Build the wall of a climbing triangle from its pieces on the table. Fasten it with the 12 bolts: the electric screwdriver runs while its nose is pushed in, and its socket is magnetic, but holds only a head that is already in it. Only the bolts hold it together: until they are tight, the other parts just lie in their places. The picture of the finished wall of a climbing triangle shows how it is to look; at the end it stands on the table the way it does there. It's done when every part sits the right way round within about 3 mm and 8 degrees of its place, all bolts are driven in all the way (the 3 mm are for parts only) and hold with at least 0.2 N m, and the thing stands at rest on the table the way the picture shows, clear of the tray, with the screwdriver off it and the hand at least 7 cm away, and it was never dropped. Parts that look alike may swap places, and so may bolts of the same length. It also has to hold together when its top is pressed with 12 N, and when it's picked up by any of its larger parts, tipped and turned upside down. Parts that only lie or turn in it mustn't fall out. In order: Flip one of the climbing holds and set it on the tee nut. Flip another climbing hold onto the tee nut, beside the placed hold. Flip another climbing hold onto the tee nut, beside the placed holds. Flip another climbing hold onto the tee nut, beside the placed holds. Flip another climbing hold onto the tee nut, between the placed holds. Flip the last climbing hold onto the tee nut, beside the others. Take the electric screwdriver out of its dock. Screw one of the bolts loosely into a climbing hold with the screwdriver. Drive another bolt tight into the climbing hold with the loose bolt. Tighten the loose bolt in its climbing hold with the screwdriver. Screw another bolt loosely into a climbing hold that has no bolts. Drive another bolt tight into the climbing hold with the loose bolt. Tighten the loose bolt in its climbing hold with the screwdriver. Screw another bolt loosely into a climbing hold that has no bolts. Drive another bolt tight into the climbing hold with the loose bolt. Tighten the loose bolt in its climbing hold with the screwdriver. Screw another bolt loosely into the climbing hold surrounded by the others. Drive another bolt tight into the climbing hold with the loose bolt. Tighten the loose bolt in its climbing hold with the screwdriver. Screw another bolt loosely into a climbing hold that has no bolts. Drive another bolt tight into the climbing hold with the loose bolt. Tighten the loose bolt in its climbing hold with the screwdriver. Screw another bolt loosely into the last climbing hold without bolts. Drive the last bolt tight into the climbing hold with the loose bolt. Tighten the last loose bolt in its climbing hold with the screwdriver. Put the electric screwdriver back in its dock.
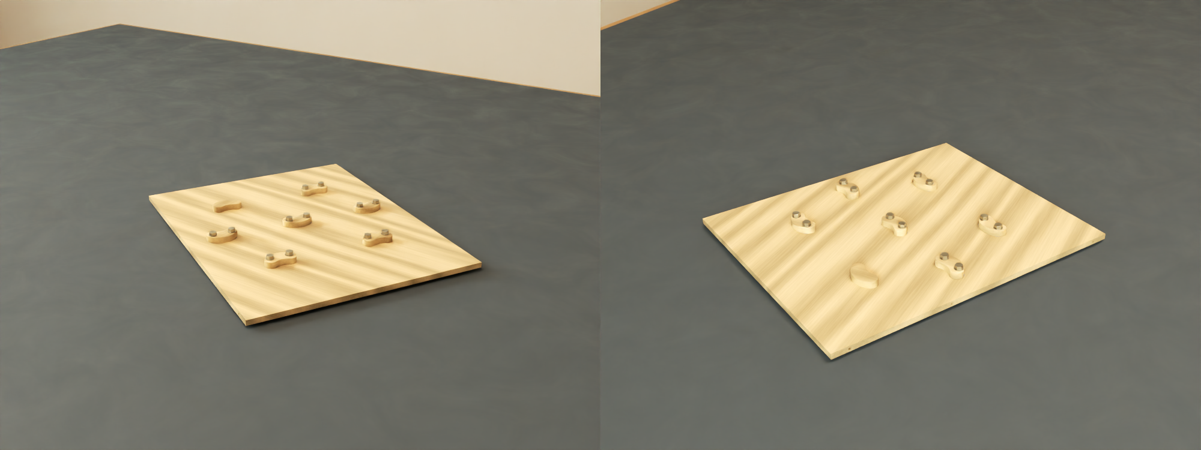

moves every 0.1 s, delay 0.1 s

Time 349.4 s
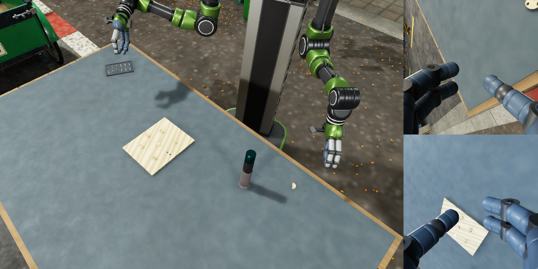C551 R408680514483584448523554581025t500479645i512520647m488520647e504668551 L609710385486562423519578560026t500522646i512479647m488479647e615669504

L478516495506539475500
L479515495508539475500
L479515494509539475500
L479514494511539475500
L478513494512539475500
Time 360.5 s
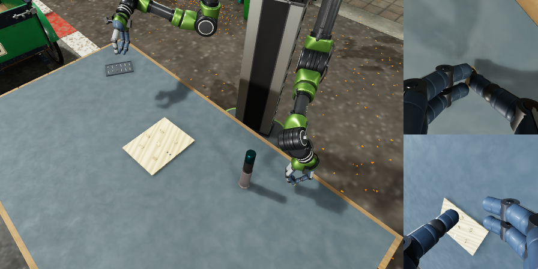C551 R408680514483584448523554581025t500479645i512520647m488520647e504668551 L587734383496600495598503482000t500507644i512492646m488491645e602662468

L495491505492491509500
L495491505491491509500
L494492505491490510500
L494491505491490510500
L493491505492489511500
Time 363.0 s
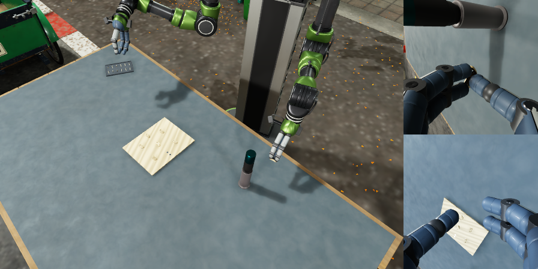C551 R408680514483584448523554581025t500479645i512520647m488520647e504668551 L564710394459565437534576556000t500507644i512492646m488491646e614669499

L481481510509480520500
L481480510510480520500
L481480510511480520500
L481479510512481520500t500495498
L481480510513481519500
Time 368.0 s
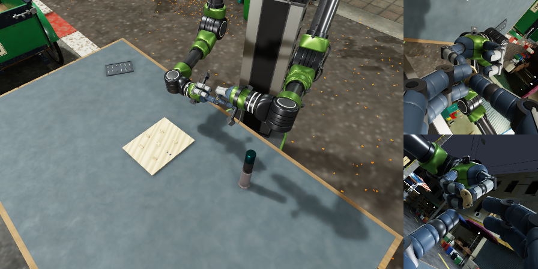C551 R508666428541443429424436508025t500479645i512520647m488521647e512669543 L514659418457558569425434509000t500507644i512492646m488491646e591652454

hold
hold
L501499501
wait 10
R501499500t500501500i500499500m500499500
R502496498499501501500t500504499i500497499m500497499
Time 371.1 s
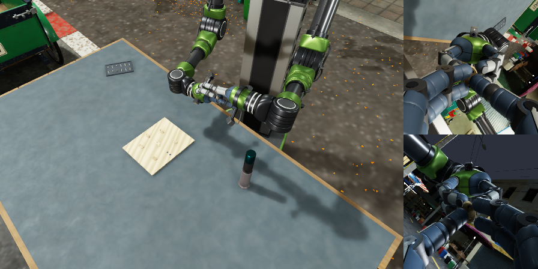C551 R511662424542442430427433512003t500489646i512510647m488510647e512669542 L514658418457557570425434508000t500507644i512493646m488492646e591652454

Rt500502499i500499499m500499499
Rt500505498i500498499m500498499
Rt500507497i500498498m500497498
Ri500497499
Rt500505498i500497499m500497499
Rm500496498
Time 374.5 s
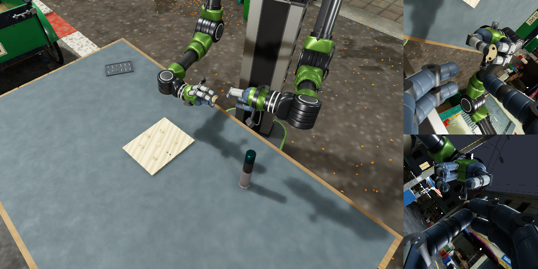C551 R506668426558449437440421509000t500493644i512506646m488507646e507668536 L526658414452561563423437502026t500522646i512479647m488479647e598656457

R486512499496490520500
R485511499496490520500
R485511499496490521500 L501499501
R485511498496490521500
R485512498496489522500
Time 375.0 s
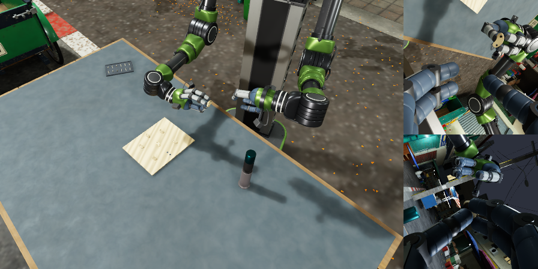C551 R501673425577463448461408507000t500493644i512506646m488507646e499664526 L529659413450563560422438500026t500522646i512479647m488479647e600657458

R485512498496489522500
R485513499496489522500
R485513499496489522500
R485513499496489523500
R486512499495489523500
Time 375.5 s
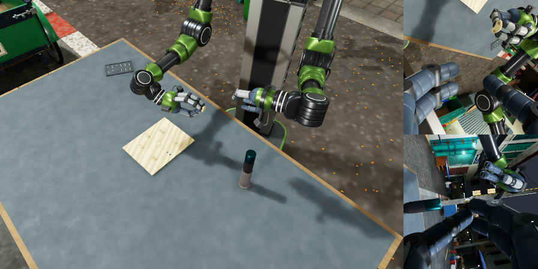C551 R495679425591486462488401508000t500493644i512506646m488507646e493660518 L529659413450563560422438500026t500522646i512479647m488479647e600657458

R486512498495489523500
R486512498495489523500
R486512498496489523500
R486513498496489523500
R486512498496489523500
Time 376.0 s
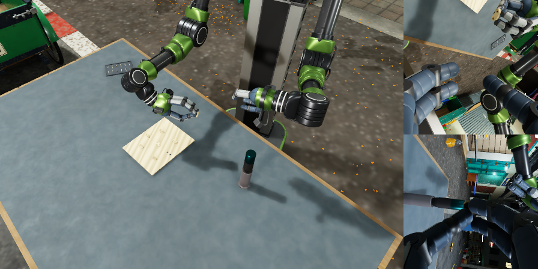C551 R490684424596513476517403515000t500493644i512506646m488507646e489656511 L529659413450563560422438500026t500522646i512479647m488479647e600657458

R486512498495489523500
R487511498495489523500
R487512499495489523500
R487512499496489522500
R487513499496489522500
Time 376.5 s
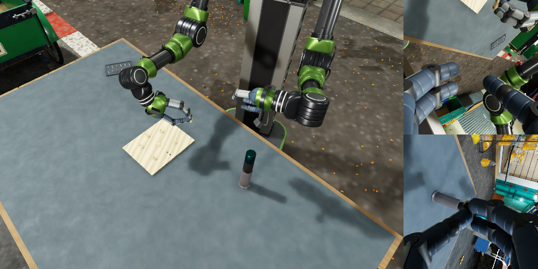C551 R484690423591541489542413525000t500493644i512506646m488507646e488654507 L529659413450563560422438500026t500522646i512479647m488479647e600657458

R487512499496489522500
R488512499495489522500
R488512499495489522500
R489513499495489522500
R488512499496490522500
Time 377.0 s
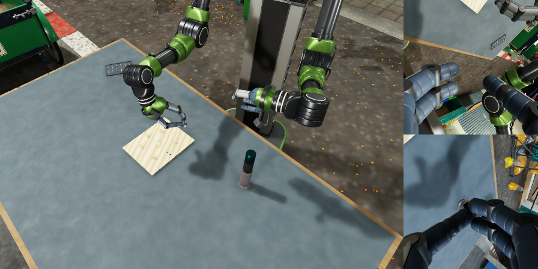C551 R478696423576565498561430537000t500493644i512506646m488507646e490654506 L529659413450563560422438500026t500522646i512479647m488479647e600657458

R487512499496490522500
R488512499496490521500
R488513499496490521500
R489513500495490521500
R489513500495490521500
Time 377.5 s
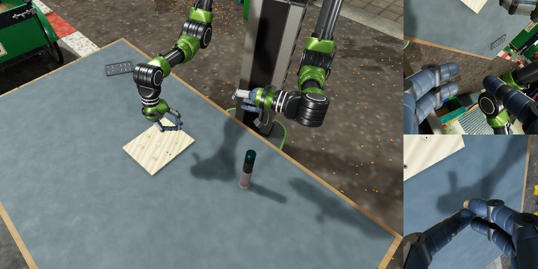C551 R473701422554584503572451549000t500494644i512506646m488507646e494655507 L529659413450563560422438500026t500522646i512479647m488479647e600657458

R489513501495490521500
R489512500496490521500
R490512500496490520500
R489512500496490520500
R490512500496490520500
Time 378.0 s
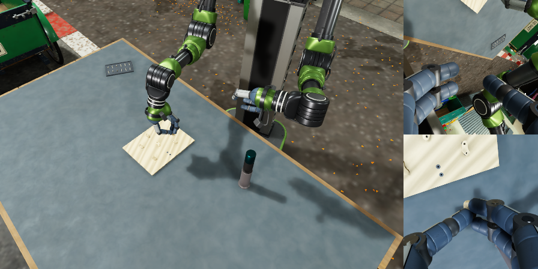C551 R468707422529596504575475561000t500494644i512506646m488507646e499658510 L529659413450563560422438500026t500522646i512479647m488479647e600657458

R490511500496490519500
R492509500496492517500
R493508500497493513500
R495505500498496509500
hold
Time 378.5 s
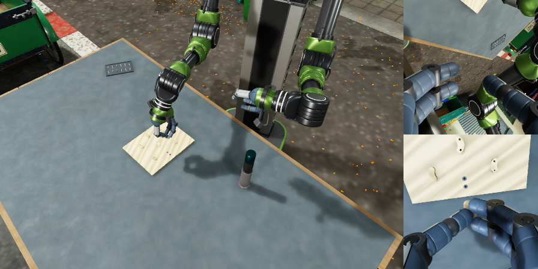C551 R464711421505600502571495571000t500494644i512506646m488507646e503661515 L529659413450563560422438500026t500522646i512479647m488479647e600657458

R499501501499499503500
hold
hold
hold
hold
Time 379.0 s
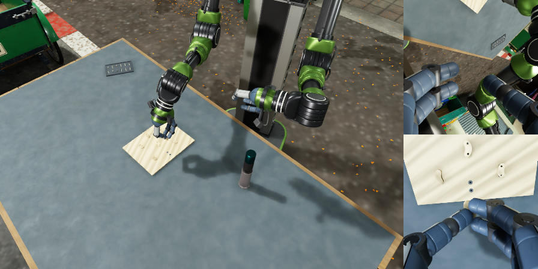C551 R463712421500600501569499572000t500494644i512506646m488507646e504662516 L529659413450563560422438500026t500522646i512479647m488479647e600657458

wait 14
R501502501
R501509501
R501520501
R501534501
R502544502
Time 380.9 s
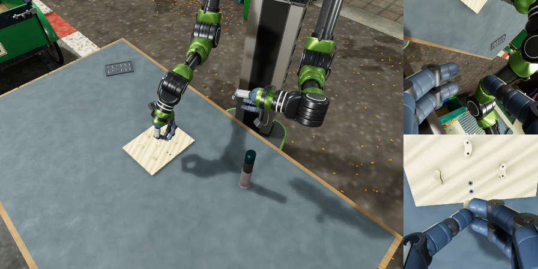C551 R463716421500600501569500572000t500494644i512506646m488507646e504662516 L529659413450563560422438500026t500522646i512479647m488479647e600657458

R501550501
R501549501
R501542501
R501532502
R501521502
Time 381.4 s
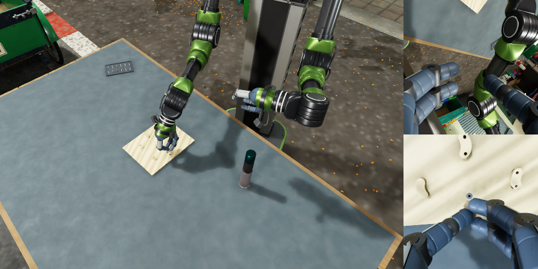C551 R463734421500600501569499572000t500494644i512507646m488507646e504661515 L529659413450563560422438500026t500522646i512479647m488479647e600657458

R501513502
hold
R500503501t500505498i500496498
Rt500500499i500500499m500500499
Rt500492501i500507500m500507500
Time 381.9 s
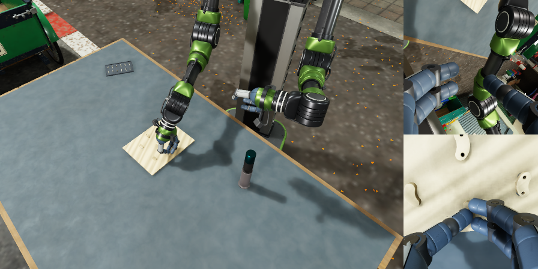C551 R463738421500600501569500572000t500494644i512506646m488507646e503661514 L529659413450563560422438500026t500522646i512479647m488479647e600657458

Rt500488502i500511501m500511501
hold
Rt500494501
hold
hold
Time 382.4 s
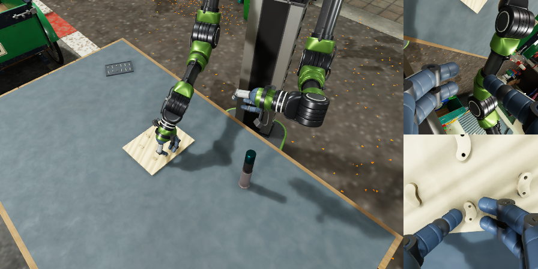C551 R463738421500600501569500572018t500482646i512517647m488517647e503661514 L529659413450563560422438500026t500522646i512479647m488479647e600657458

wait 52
R500497501 L505500501500499500500
R501491501 L513501500499496499500
R504483499500499500500t500498500i500501500m500501500 L525504499497492498500
R511475496500498500500 L539506497496488497500
R521469492500496500500t500496500i500503500m500503500 L551508495494485496500
R533465487500494500500 L560510494493482495500
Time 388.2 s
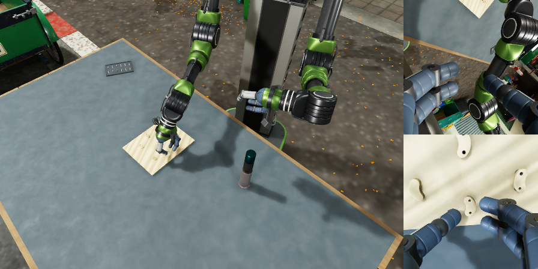C551 R464734421500600501569500573020t500481646i512518647m488518647e504661514 L535660412447565555421439496026t500522646i512479647m488479647e603659461

R544463482500492500500t500495500i500505500m500505500 L565510493493481495500
R552463478500491499500 L568510493493480494500
R557463475500490499500t500495500i500506500m500506500 L569510493493480494500
R559463475500490499500 L569512494493480494500
R559463475500490500500t500495500i500506500m500506500 L568513494492480494500
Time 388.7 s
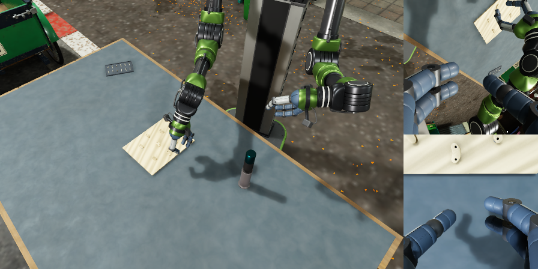C551 R480721414500600500561500579032t500475646i512523647m488523647e508661513 L560664408440572534420443481026t500522646i512479647m488479647e613665473

R557462475500490500500 L568512493492479494500
R556462476500489500500t500495500i500506500m500506500 L568512493492479494500
R556461476500489499500 L568511493493479494500
R557461475500489499500t500494499i500505499m500505499 L568512493493479494500
R557460474500489499500 L567512493493480494500
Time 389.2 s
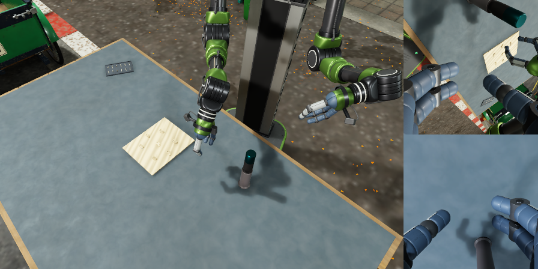C551 R502707403500600501549500587046t500468646i512531647m488531647e515658505 L586669404439579510424446465026t500522646i512479647m488479647e619667483

R558461474500490500500t500494500i500506500m500505500 L567513493492480493500
R558461474500490500500t500496500 L568513494492480493500
R557463475500490500500t500495500i500506500m500506500 L568513495492479493500
R554464476500490500500 L568512495492479494500
R547468479500491499500t500497500i500503500m500504500 L567511494493479494500
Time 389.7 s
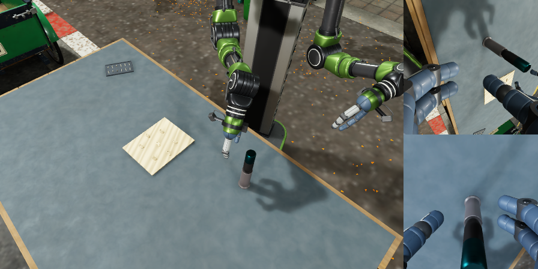C551 R524692392500600501537500593059t500461645i512538647m488537647e522650494 L613674399446583486431447450026t500522646i512479647m488479647e621668490

R538474483500493499500t500498500i500502500 L566511493493479494500
R526482489500495499500 L564511493493479494500
R515490495 L562511493493480494500
L554510495494483494500
L544508497495486495500
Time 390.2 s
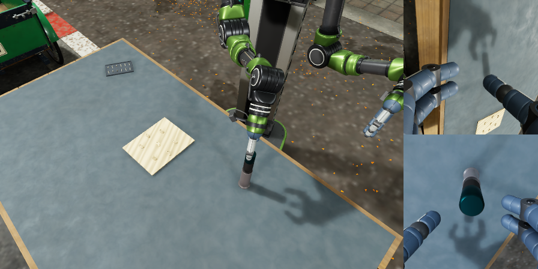C551 R539683385500600501528499596065t500458645i512541647m488540647e528643486 L639679395459584464443446438026t500522646i512479647m488479647e622668492

L530505499496490496500
L517503500
R500499501
hold
L501499501
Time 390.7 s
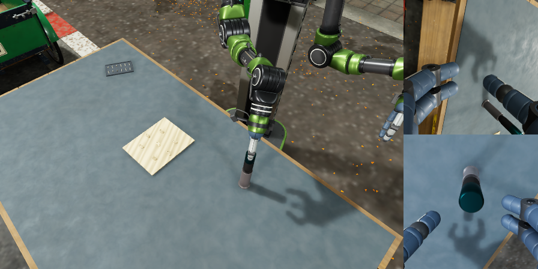C551 R539683385500600501528499596065t500458645i512541647m488540647e528643486 L651682394468584455449445434026t500522646i512479647m488479647e623668493

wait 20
R499500502t500501500i500499500m500499500
R499504502
R499510503500500501500
R499518503t500505500i500496500m500496500
R499526503t500507499i500494499m500495499
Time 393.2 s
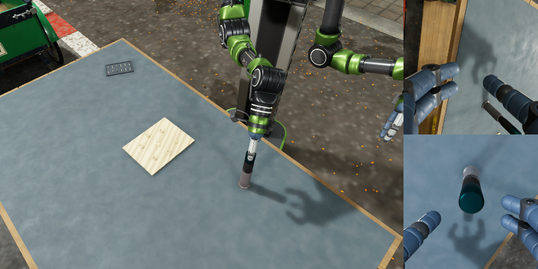C551 R539684385500600501528499596064t500459645i512540647m488540647e528643486 L652682394468584455449445434026t500522646i512479647m488479647e623668493

R499533502t500509499i500493499m500493499
R499538502500500500500t500500501i500499500m500499500
R500541502t500497501
R500542503t500497501
R500540502t500499500
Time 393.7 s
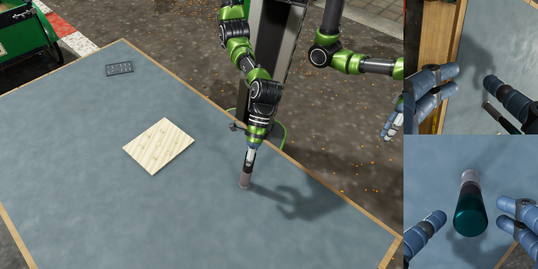C551 R539696386499600502528499596054t500464646i512535646m488535646e528644487 L652682394468584455449445434026t500522646i512479647m488479647e623668493

R500537502
R500530501
R499522502
hold
R499506502
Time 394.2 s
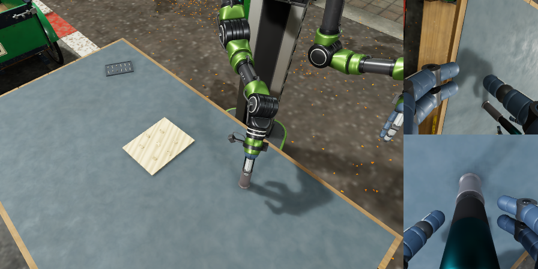C551 R539710386499600502528499596056t500463646i512536646m488536647e528643487 L652682394468584455449445434026t500522646i512479647m488479647e623668493

hold
hold
hold
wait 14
R500501501
R500503501
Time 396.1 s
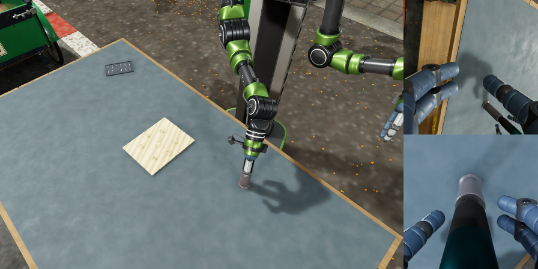C551 R539712386499600501528499596056t500463646i512536646m488536647e528643487 L652682394468584455449445434026t500522646i512479647m488479647e623668493

R500505501
R500507501
R500507501
R500507502
R500506502
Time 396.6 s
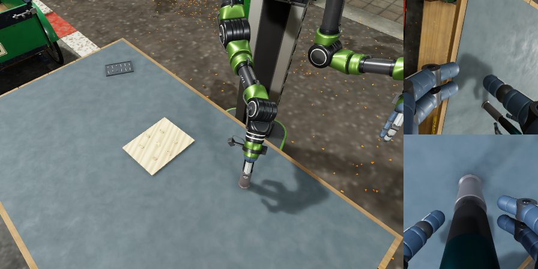C551 R539714386500600501528499596056t500463646i512536646m488536647e529643486 L652682394468584455449445434026t500522646i512479647m488479647e623668493

R500506502
hold
hold
hold
hold
hold
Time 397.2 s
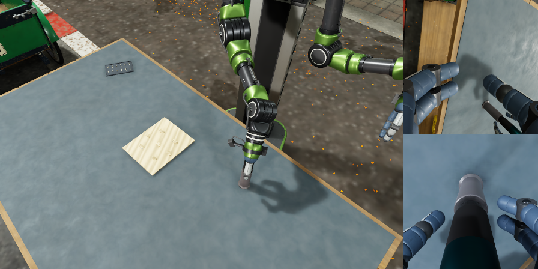C551 R540715385500600501528499596056t500463646i512536646m488536647e529642486 L652682394468584455449445434026t500522646i512479647m488479647e623668493

L499499501
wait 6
Rt500505500i500495500m500495500
hold
Rt500505500m500495500
Rt500505500i500495500m500495500
Rt500505500i500495500m500495500
Rt500506500i500495500m500495500
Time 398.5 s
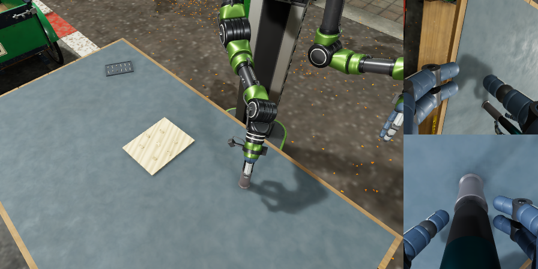C551 R540715385500600501528499596046t500468646i512531646m488531647e529642486 L652682394468584455449445434026t500522646i512479647m488479647e623668493

Rt500506500i500495500m500495500
Rt500506500i500495500m500495500
Rt500506500i500495500m500495500
Rt500506500i500495500m500495500
Rt500501500i500495500m500495500
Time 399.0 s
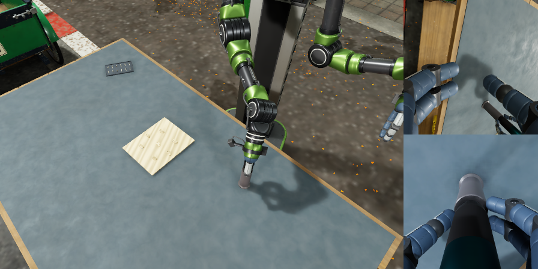C551 R540715385500600501528499596030t500477646i512524646m488524647e529642486 L652682394468584455449445434026t500522646i512479647m488479647e623668493

Ri500495500m500495500
Ri500500501m500495500
Rt500504499i500499500m500499500
Rt500514495i500492497m500493497
Rt500522491i500485494m500486494
Rt500525489i500482493m500482493
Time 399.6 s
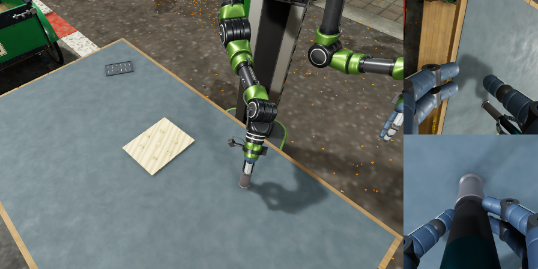C551 R540715385500600501528499596024t500479645i512520647m488520647e529642486 L652682394468584455449445434026t500522646i512479647m488479647e623668493

hold
hold
Rm500482493
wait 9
R499502503m500481492
R499499503
R499493503
R499485503
R499472503
R499460503m500484494
R500450502
